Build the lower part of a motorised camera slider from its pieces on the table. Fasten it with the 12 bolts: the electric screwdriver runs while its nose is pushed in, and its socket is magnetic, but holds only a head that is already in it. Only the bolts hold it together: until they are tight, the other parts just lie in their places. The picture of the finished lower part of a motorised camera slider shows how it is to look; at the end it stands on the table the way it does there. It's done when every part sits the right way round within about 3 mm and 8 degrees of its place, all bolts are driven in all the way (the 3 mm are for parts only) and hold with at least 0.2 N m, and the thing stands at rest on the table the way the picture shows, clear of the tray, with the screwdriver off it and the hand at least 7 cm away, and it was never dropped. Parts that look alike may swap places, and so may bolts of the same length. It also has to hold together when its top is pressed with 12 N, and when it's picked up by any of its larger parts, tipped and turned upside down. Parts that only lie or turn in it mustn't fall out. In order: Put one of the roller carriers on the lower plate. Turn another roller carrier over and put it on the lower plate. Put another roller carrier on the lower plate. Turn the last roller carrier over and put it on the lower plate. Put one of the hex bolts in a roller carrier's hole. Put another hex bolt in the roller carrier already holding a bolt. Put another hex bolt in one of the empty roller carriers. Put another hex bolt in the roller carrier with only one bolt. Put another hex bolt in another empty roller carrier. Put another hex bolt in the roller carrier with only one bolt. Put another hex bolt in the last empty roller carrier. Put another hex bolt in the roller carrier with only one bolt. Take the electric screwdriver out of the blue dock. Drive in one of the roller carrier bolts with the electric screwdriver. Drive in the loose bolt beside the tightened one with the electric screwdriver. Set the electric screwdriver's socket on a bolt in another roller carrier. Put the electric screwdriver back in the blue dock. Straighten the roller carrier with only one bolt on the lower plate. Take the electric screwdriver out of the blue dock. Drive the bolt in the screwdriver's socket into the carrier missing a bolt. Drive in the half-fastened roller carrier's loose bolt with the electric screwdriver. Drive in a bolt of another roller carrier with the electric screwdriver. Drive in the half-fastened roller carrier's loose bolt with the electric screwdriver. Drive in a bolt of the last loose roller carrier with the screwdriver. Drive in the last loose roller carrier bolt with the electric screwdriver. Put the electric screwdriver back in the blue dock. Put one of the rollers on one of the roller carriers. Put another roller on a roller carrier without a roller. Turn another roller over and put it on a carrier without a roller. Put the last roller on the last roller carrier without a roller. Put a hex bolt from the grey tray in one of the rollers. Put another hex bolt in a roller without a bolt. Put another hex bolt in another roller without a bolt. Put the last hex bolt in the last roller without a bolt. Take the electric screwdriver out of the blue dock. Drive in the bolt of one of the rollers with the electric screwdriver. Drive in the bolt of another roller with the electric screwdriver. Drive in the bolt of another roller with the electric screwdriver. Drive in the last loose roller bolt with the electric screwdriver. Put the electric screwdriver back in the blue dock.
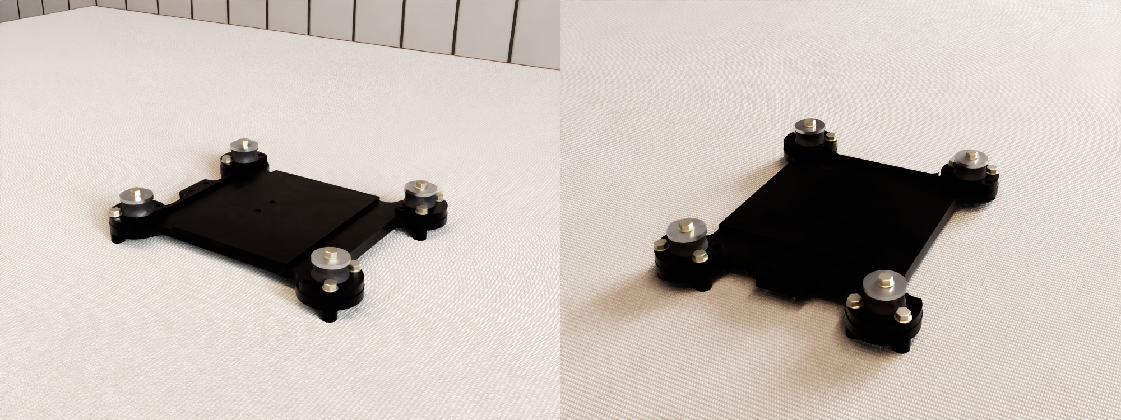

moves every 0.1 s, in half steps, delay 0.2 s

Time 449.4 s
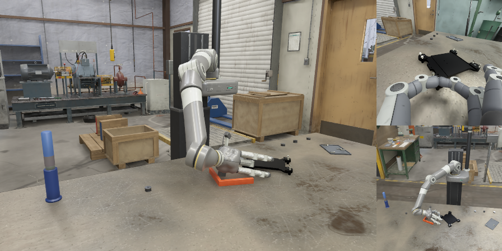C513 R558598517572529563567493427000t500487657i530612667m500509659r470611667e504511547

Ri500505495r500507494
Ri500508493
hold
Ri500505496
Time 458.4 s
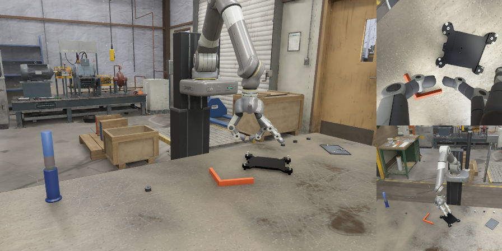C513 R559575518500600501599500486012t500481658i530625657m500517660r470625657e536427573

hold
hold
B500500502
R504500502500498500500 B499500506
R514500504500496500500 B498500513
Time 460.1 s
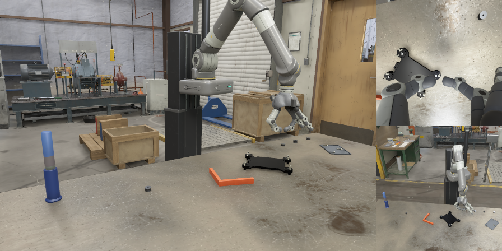C513 R612574558499600500594500534012t500481658i530625657m500517660r470625657e566427597

R509498511 B490499578
R508500509500498500500 B489499580
R505500509500498500500 B488499581
R501500507 B489499582
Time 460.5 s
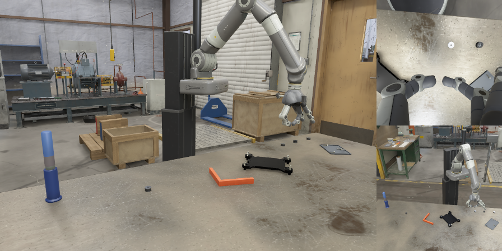C513 R631574590500600500582500557012t500481658i530625657m500517660r470625657e576427615

R501500504500498500500 B489499583
R503500503 B489499583
B489499581
R499500498 B489499579
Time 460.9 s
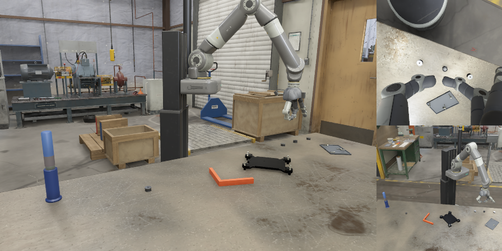C513 R640574622499600500566500575012t500481658i530625657m500517660r470625657e580427631

R499500493 B489499577
R498500491500502500500 B490499575
R499500490 B490499572
R500500487500502500500 B491499569
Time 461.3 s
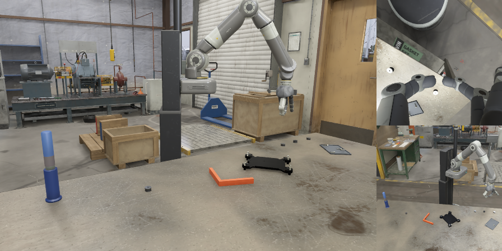C513 R641574657499600500545500589012t500481658i530625657m500517660r470625657e581427651

R500500484500504500500 B491499565
R501500483 B492499560
R503500479500504500500 B493499555
R505500478500506500500 B493499550
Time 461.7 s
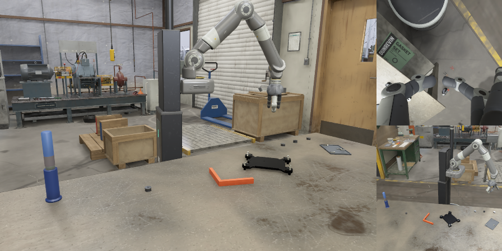C513 R635574685499600500527501596012t500481658i530625657m500517660r470625657e577427668

R506500479 B494499544
R506498476502504499500 B495500538
R508500475502506499500 B496500532
R508500475500506500500 B497500526
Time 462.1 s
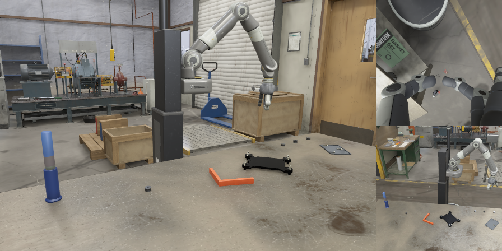C513 R628574701499600499515501599012t500481658i530625657m500517660r470625657e573427677

R508500475500504500500 B497500520
R509500474500504500500 B498500513
R508500472500506500500 B499500506
R508500472500506500500 B496500502
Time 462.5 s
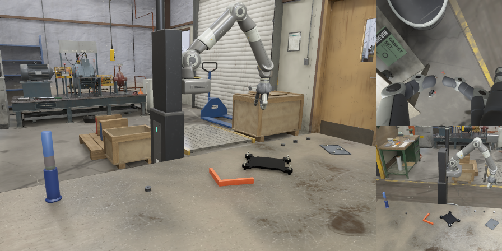C513 R625574706500600500510500599012t500481658i530625657m500517660r470625657e570427680

R508500478500506500500 B486500500
R503498485 B473500499
R498498488500502500500 B460500498
R499498493 B451500498
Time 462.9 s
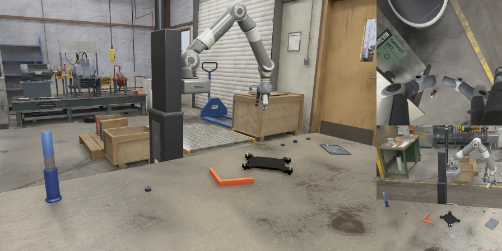C513 R623575700500600500514500599012t500481658i530625657m500517660r470625657e565427675

R500498494 B444500498
B440500498
R497498500 B439500499
R500500503 B440500499
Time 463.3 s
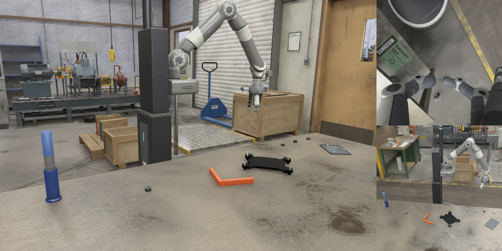C513 R607574689499600500515501599012t500481658i530625657m500517660r470625657e550427666

B445500499
B452500500
R500502503 B462500500
B474500500
